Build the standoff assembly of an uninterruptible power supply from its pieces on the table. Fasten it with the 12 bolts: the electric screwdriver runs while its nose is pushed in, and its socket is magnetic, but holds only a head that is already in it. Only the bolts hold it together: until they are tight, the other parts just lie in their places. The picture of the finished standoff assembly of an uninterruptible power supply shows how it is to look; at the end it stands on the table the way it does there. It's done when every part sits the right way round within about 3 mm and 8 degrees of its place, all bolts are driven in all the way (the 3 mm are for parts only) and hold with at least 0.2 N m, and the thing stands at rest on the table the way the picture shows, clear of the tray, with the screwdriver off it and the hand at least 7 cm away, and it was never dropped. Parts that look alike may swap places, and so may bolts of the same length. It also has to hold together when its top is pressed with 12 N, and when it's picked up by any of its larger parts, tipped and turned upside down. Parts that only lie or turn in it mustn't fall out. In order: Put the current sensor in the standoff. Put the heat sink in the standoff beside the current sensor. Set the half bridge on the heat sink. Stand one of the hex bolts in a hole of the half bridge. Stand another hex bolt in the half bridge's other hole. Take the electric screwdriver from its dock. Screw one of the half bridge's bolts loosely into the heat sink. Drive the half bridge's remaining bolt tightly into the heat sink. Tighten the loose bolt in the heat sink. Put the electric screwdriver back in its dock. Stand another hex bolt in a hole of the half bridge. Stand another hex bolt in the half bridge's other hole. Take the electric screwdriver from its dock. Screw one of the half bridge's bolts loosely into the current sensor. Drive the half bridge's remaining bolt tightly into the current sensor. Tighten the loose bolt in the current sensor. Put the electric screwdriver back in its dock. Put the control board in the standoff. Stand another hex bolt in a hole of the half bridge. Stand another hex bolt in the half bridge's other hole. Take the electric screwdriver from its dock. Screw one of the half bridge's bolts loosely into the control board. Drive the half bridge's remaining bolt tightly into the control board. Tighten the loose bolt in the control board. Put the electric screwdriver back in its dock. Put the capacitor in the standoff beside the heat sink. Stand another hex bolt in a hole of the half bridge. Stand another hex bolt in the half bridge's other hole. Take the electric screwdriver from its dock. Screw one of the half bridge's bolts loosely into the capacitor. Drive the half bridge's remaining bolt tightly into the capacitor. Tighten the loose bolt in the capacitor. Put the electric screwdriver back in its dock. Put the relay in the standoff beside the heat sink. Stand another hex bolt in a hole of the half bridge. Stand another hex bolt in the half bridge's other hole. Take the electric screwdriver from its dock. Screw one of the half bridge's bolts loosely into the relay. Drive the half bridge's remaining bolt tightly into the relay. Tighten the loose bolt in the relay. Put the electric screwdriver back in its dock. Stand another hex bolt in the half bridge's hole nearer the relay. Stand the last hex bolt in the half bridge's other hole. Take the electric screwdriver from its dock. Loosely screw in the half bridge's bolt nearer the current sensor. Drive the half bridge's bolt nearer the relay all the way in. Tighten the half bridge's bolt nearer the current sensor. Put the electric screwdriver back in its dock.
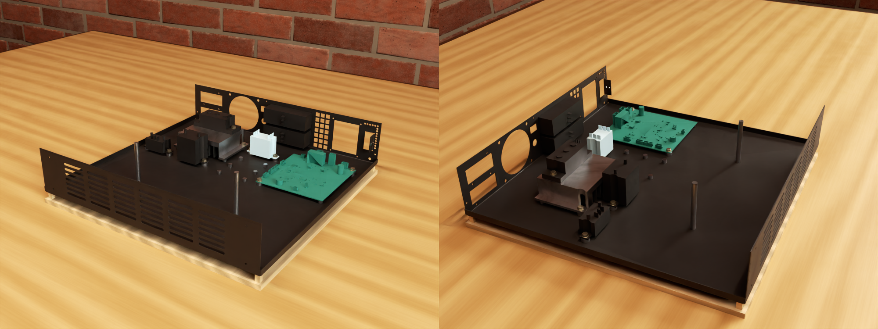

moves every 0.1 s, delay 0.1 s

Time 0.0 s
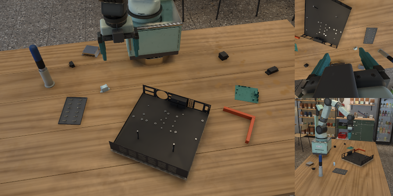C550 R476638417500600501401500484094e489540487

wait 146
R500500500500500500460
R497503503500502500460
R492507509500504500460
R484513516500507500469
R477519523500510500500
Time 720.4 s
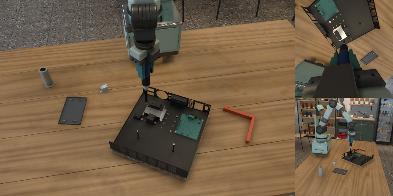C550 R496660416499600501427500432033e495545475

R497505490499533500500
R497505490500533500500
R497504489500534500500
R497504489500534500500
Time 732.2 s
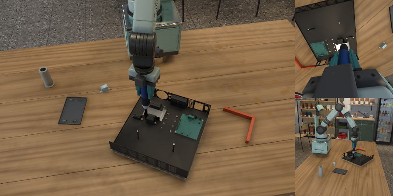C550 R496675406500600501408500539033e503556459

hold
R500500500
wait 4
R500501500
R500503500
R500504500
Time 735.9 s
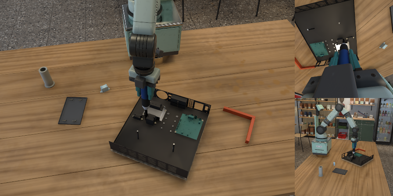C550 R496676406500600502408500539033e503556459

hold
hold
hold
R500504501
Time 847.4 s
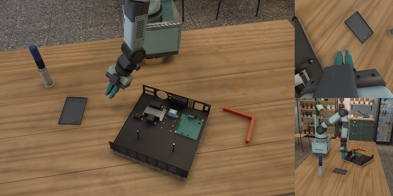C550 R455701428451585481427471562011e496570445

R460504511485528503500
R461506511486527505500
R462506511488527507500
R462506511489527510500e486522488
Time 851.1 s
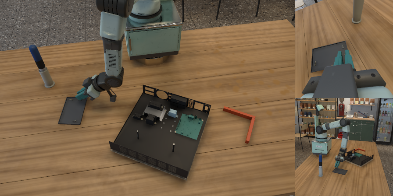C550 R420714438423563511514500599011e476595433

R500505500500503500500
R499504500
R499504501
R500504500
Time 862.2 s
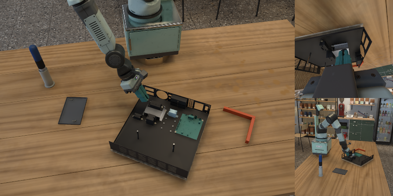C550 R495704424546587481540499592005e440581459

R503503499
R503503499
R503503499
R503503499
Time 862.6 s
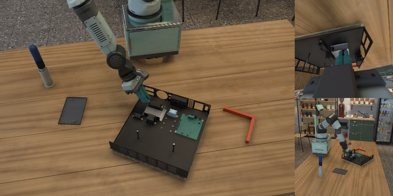C550 R496705423546587481540499592005e439583459

R503503499
R501502499
R500501499
R500501500
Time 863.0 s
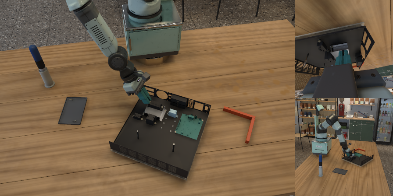C550 R497707423546587481540499592005e438584458

hold
R500502500
hold
R500501500
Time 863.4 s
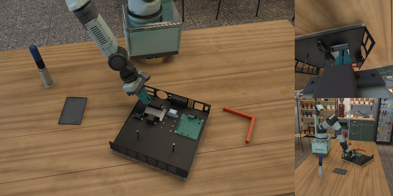C550 R497707423546587481540499592005e438585458

R500501500
R501501500
hold
R500500501
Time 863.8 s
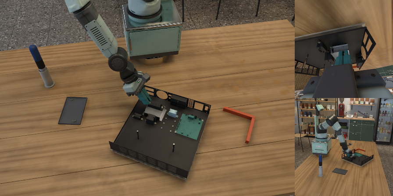C550 R498708423545587481540499592005e437586458

hold
R500501500
hold
hold
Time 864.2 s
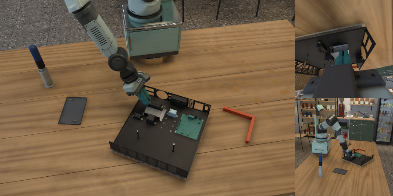C550 R498708423546587481540499592005e437586458

R500501500
R500502500
R500502500
R500502500
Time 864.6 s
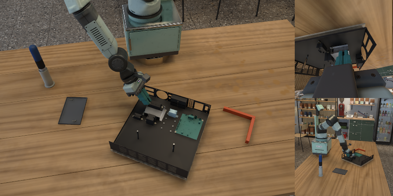C550 R498708423546587481540499592005e437587458

R500502500
R500502500
R500503500
R501504500
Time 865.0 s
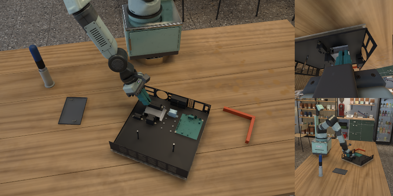C550 R497709423546587481540499592005e436587458

R500500500500500500500
hold
hold
hold
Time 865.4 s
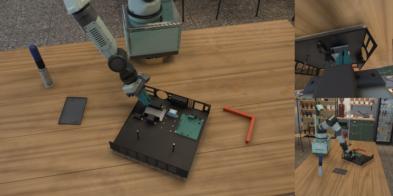C550 R497709423546587481539500592005e436587458

hold
hold
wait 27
R500499500
R500499500500500500514
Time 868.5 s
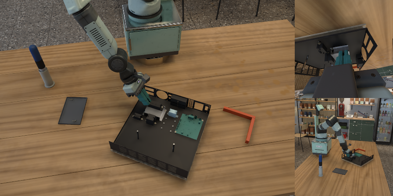C550 R497709423546587481539499592005e436587458

R500499500500500500510
hold
hold
R500499500
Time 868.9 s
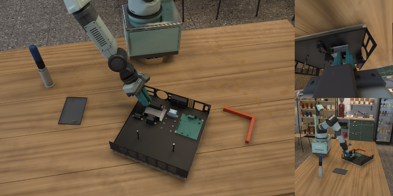C550 R497708423546587481539499592015e436587458

R500495501
R498490501
R492483502500499501500
R484477506500497502540
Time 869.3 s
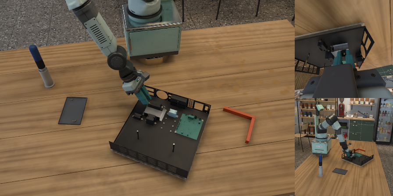C550 R497706423546587481540500592015e438584459

R473473511499495504540
R463472514498493505540
R457474515499492506537
R455476516499492507500
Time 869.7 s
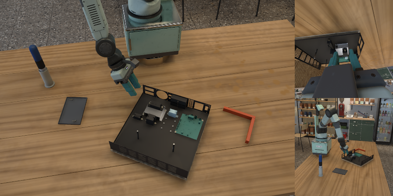C550 R483693428542589482532504595042e449566465

R453477516499491507500
R453479516499491507500
R454480516500491507500
R452480517500491507500
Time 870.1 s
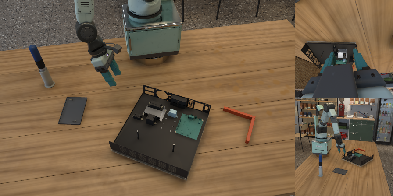C550 R463683435534593486518509598058e456555474

R452480516500490507500
R452481516500490507500
R453482517500491507500
R453482517500491507500
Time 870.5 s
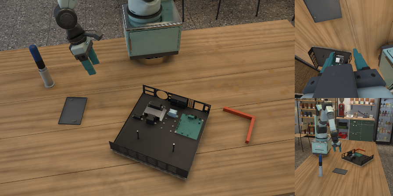C550 R444675442527596489505510599058e458550481

R452483516501491507500
R450482517501490507500
R453483516501490506500
R451483517501490506500
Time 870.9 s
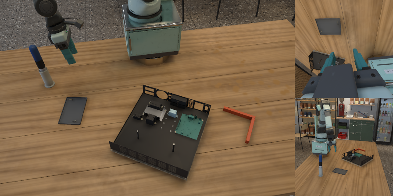C550 R420666450517598493488509599058e456549486

R451485517501490507500
R450485517501490507500e486504509
R451487516502490506500
R451488517502490506500
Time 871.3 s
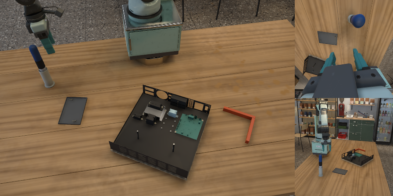C550 R399659457509600497472506596058e451550489

R454490515502491506500
R462495513502493505500
R475503508501495503500
R487508504500497502500
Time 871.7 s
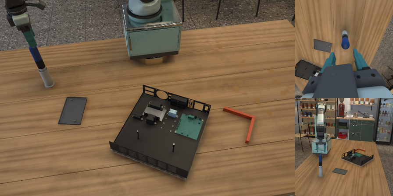C550 R380656464502600500460501592058e444554491

R495506501
hold
hold
hold
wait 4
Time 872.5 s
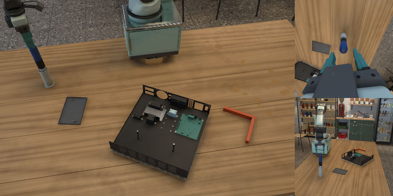C550 R378658464501600500458500591058e442556491

R500506500
R500514500
R500526500
R501537500
R501538500501500500500
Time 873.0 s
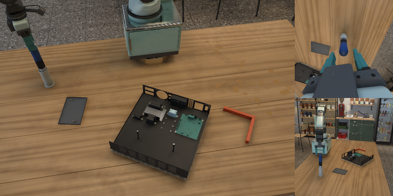C550 R378664464501600500458500591058e439558489

R500531500
R500522500
R500514500500500500460
R500507499500500500460
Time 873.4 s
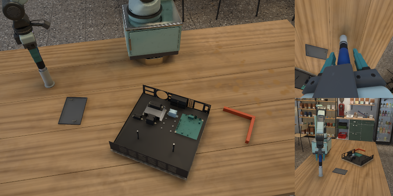C550 R379678464501600501458500591058e434565486

R500502500500500500460
R500500500500500500460
R500500500500500500460
hold
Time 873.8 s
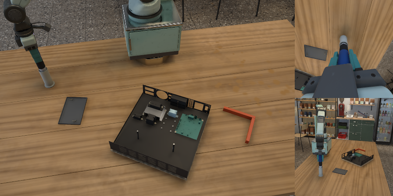C550 R379680464501600501458500591032e433566486

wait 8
R500497500
R500493500
R500484500
R500472500
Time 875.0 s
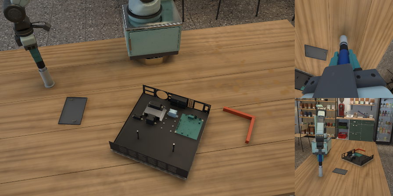C550 R379679464501600501458500591032e434565486

R499462499
R499455499
R500454500499500500500
R500459500
